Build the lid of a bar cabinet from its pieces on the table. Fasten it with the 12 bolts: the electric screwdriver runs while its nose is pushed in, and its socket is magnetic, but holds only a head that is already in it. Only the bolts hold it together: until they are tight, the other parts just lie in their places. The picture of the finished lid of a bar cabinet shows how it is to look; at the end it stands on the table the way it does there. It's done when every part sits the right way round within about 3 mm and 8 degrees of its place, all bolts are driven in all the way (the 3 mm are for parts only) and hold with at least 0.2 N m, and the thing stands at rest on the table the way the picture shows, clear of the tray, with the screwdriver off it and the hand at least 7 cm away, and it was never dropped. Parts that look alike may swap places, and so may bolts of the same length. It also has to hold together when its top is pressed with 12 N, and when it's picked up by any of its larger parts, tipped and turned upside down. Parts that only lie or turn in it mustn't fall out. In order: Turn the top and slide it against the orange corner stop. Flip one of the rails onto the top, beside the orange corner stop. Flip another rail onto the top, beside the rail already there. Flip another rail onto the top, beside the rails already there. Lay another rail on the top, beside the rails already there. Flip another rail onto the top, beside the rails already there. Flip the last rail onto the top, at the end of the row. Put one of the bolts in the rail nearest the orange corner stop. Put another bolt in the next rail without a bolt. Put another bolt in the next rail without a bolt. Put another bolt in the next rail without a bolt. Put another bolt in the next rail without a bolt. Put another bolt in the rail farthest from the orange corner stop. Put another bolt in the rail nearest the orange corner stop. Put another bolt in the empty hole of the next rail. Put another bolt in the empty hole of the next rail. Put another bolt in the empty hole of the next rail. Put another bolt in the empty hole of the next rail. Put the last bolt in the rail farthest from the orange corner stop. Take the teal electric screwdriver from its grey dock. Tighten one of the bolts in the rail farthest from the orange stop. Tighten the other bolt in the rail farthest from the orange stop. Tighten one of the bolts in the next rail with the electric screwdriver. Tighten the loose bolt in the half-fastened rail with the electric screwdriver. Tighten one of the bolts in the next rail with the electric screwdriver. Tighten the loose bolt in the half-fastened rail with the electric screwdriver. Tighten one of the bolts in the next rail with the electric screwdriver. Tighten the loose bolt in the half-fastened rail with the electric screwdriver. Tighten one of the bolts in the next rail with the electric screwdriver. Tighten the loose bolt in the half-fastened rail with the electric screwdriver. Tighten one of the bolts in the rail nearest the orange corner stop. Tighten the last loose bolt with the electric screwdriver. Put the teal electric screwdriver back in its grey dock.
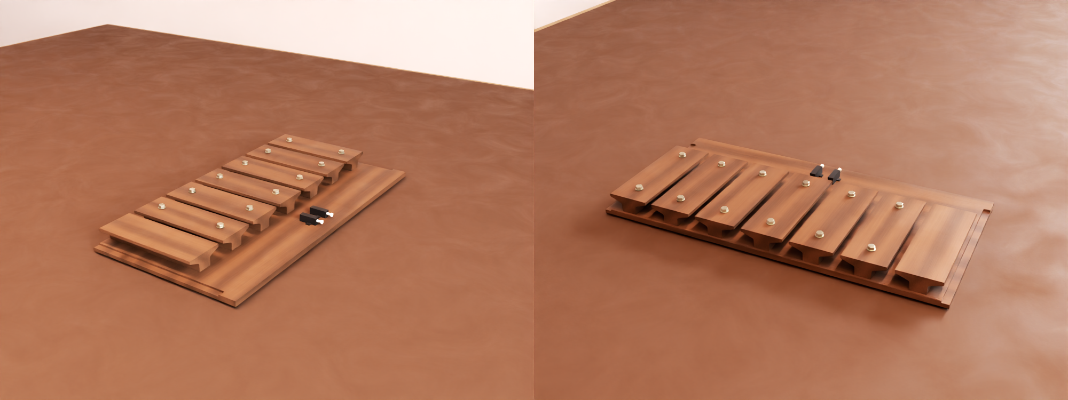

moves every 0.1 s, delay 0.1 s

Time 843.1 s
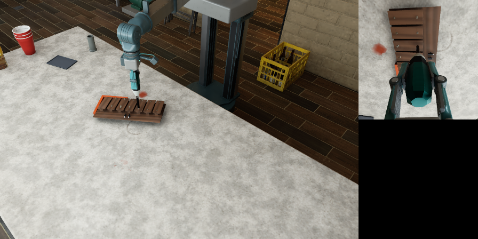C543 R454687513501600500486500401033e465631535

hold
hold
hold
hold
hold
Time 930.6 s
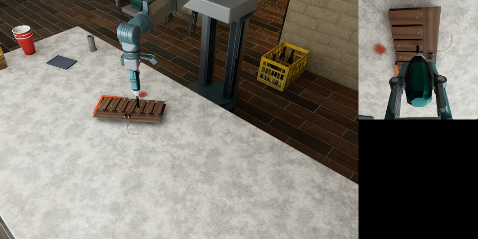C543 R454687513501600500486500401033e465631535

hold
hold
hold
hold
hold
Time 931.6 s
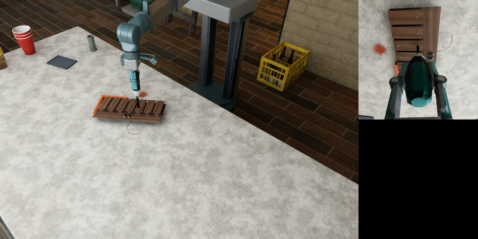C543 R454687513501600500486500401033e465631535

hold
hold
hold
hold
hold
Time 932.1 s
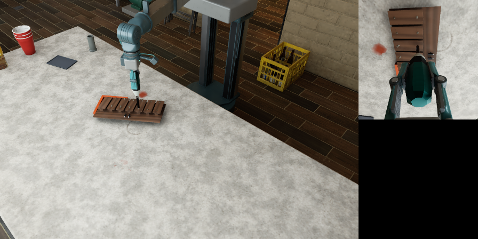C543 R454687513501600500486500401033e465631535

hold
hold
hold
hold
hold
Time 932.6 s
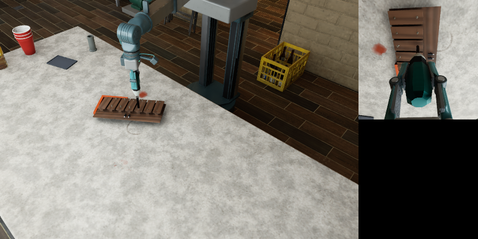C543 R454687513501600500486500401033e465631535

hold
hold
hold
hold
hold
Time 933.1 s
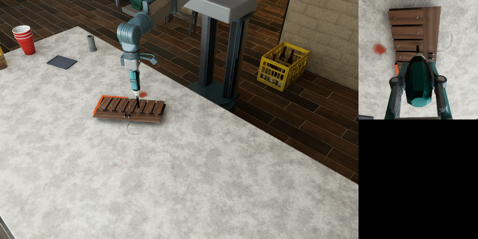C543 R454687513501600500486500401033e465631535

hold
hold
hold
hold
hold
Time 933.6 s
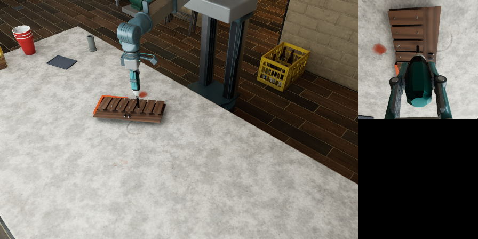C543 R454687513501600500486500401033e465631535

hold
hold
hold
hold
hold
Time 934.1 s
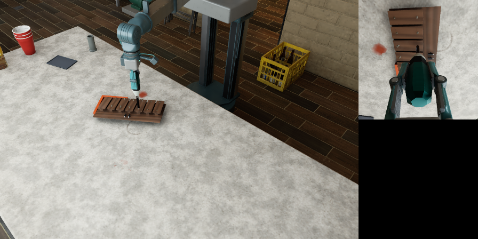C543 R454687513501600500486500401033e465631535

hold
hold
hold
hold
hold
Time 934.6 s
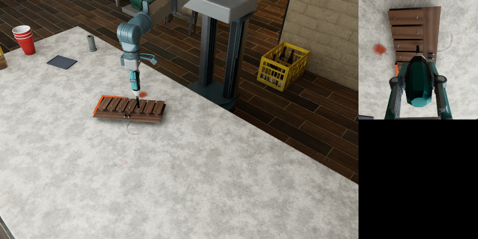C543 R454687513501600500486500401033e465631535

hold
hold
hold
hold
hold
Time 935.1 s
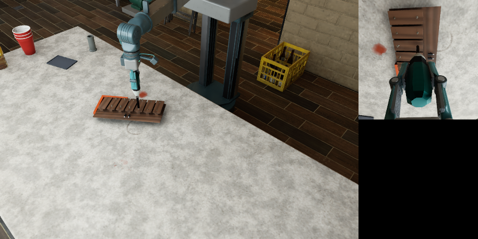C543 R454687513501600500486500401033e465631535

hold
hold
hold
hold
hold
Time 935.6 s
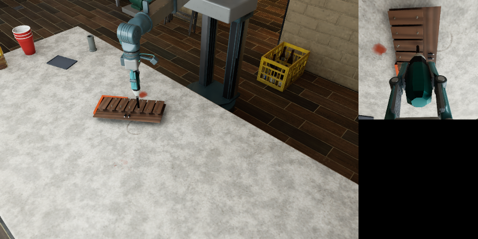C543 R454687513501600500486500401033e465631535

hold
hold
hold
hold
hold
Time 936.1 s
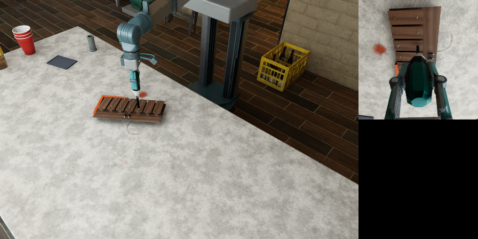C543 R454687513501600500486500401033e465631535

hold
hold
hold
hold
hold
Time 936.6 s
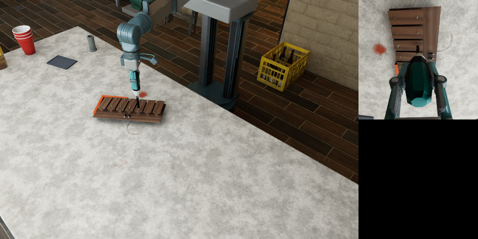C543 R454687513501600500486500401033e465631535

hold
hold
hold
hold
hold
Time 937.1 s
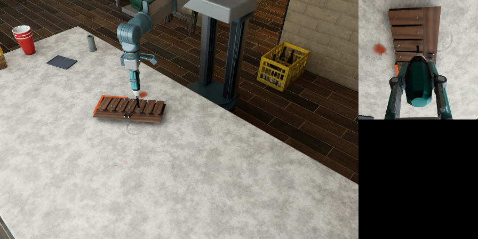C543 R454687513501600500486500401033e465631535

hold
hold
hold
hold
hold
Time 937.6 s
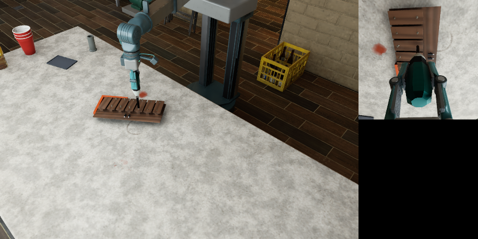C543 R454687513501600500486500401033e465631535

hold
hold
hold
hold
hold
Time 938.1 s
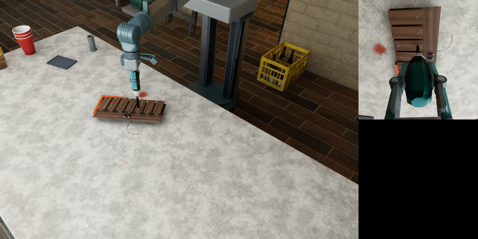C543 R454687513501600500486500401033e465631535

hold
hold
hold
hold
hold
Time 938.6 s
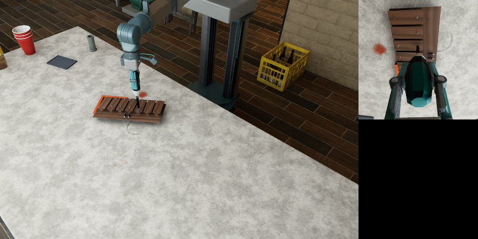C543 R454687513501600500486500401033e465631535

hold
hold
hold
hold
hold
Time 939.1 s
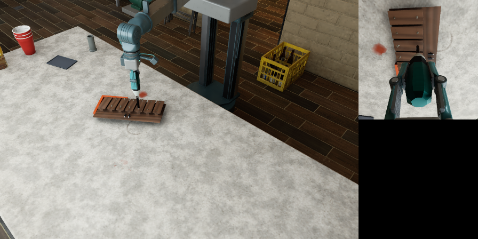C543 R454687513501600500486500401033e465631535

hold
hold
hold
hold
hold
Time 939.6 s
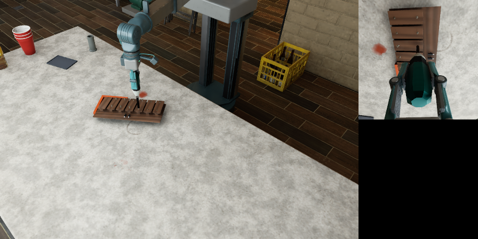C543 R454687513501600500486500401033e465631535

hold
hold
hold
hold
hold
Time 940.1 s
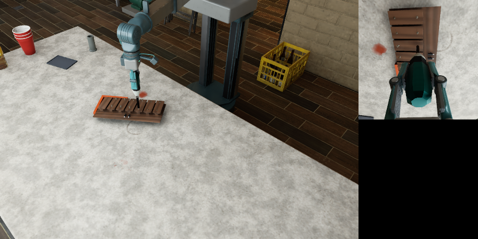C543 R454687513501600500486500401033e465631535

hold
hold
hold
hold
hold
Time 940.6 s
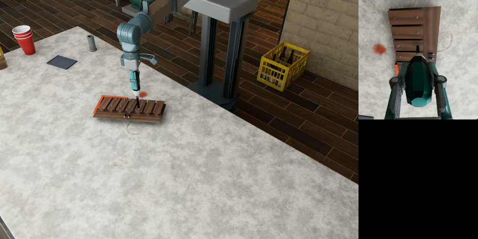C543 R454687513501600500486500401033e465631535

hold
hold
hold
hold
hold
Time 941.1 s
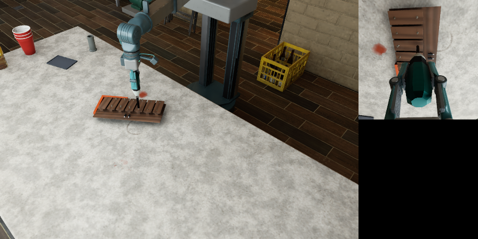C543 R454687513501600500486500401033e465631535

hold
hold
hold
hold
hold
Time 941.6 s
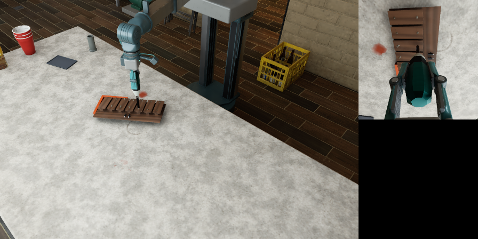C543 R454687513501600500486500401033e465631535

hold
hold
hold
hold
hold
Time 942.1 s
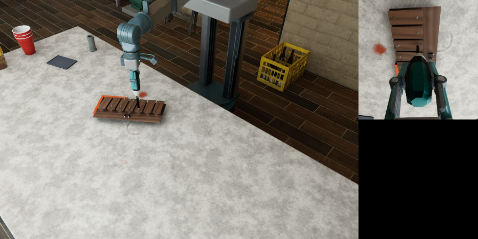C543 R454687513501600500486500401033e465631535

hold
hold
hold
hold
hold
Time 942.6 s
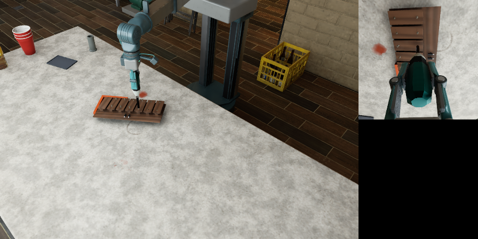C543 R454687513501600500486500401033e465631535

hold
hold
hold
hold
hold
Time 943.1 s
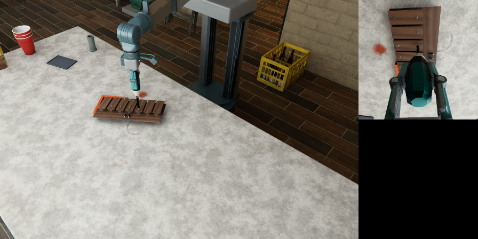C543 R454687513501600500486500401033e465631535

hold
hold
hold
hold
hold
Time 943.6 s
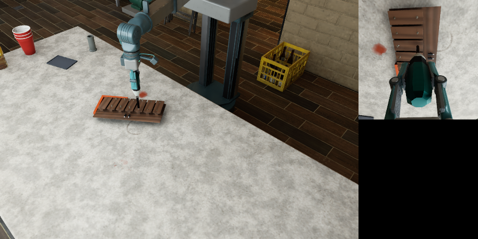C543 R454687513501600500486500401033e465631535

hold
hold
hold
hold
hold
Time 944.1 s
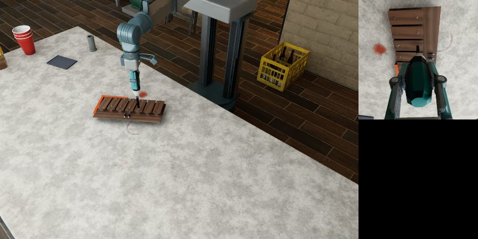C543 R454687513501600500486500401033e465631535

hold
hold
hold
hold
hold
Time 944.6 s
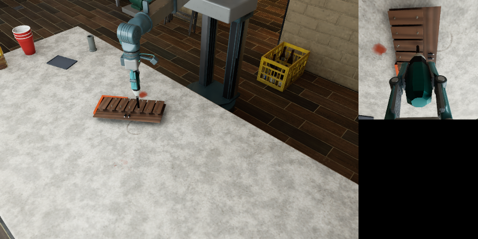C543 R454687513501600500486500401033e465631535

hold
hold
hold
hold
hold
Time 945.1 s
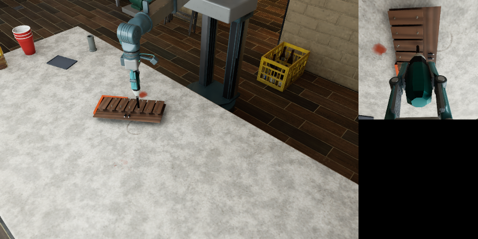C543 R454687513501600500486500401033e465631535

hold
hold
hold
hold
hold
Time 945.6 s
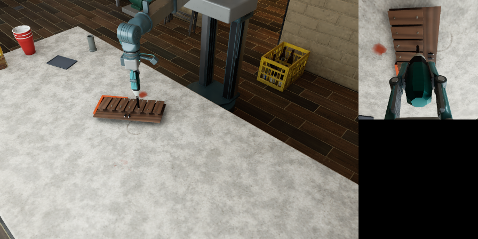C543 R454687513501600500486500401033e465631535

hold
hold
hold
hold
hold
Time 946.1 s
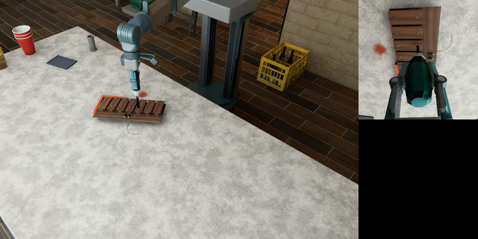C543 R454687513501600500486500401033e465631535

hold
hold
hold
hold
hold
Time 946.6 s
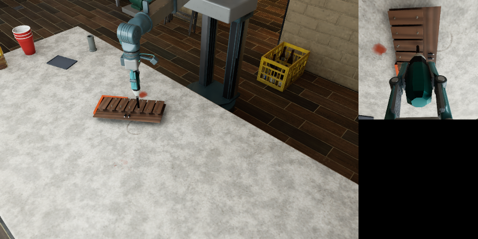C543 R454687513501600500486500401033e465631535

hold
hold
hold
hold
hold
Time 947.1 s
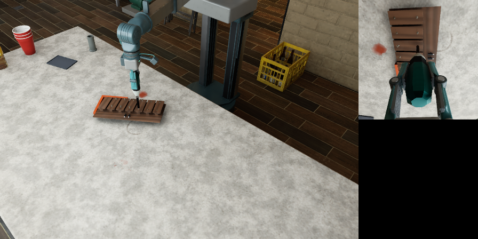C543 R454687513501600500486500401033e465631535

hold
hold
hold
hold
hold
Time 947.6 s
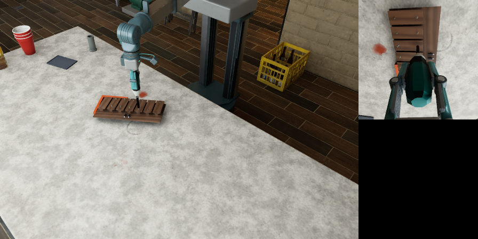C543 R454687513501600500486500401033e465631535

hold
hold
hold
hold
hold
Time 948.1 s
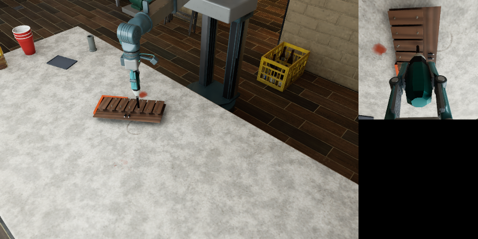C543 R454687513501600500486500401033e465631535

hold
hold
hold
hold
hold
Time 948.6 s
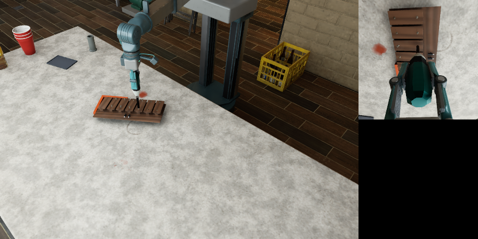C543 R454687513501600500486500401033e465631535

hold
hold
hold
hold
hold
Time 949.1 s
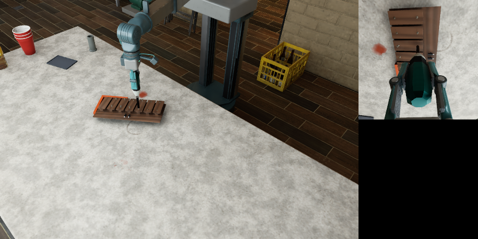C543 R454687513501600500486500401033e465631535

hold
hold
hold
hold
hold
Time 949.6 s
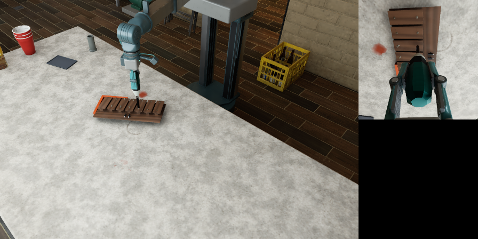C543 R454687513501600500486500401033e465631535

hold
hold
hold
hold
hold
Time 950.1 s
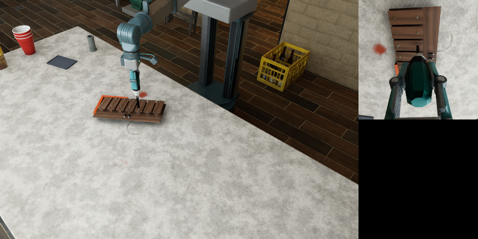C543 R454687513501600500486500401033e465631535

hold
hold
hold
hold
hold
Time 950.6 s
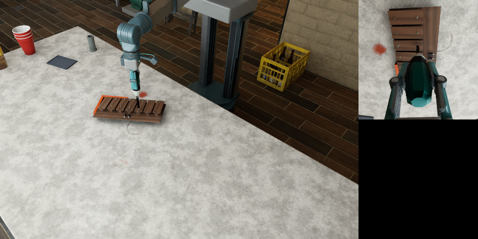C543 R454687513501600500486500401033e465631535

hold
hold
hold
hold
hold
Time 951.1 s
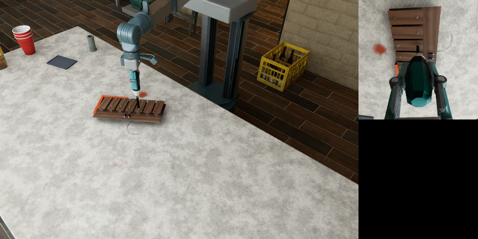C543 R454687513501600500486500401033e465631535

hold
hold
hold
hold
hold
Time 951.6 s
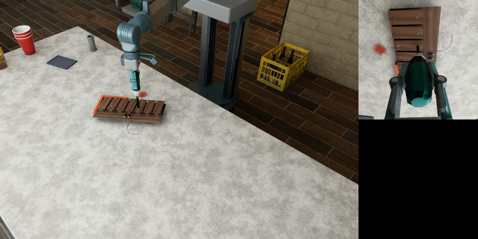C543 R454687513501600500486500401033e465631535

hold
hold
hold
hold
hold
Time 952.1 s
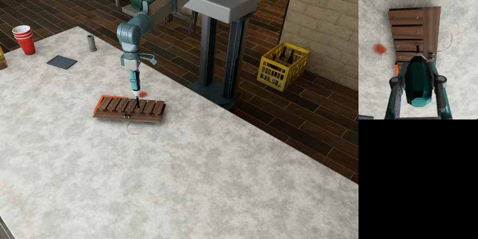C543 R454687513501600500486500401033e465631535

hold
hold
hold
hold
hold
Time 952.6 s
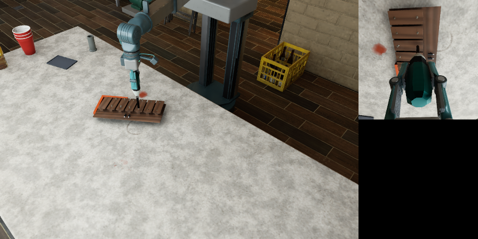C543 R454687513501600500486500401033e465631535

hold
hold
hold
hold
hold
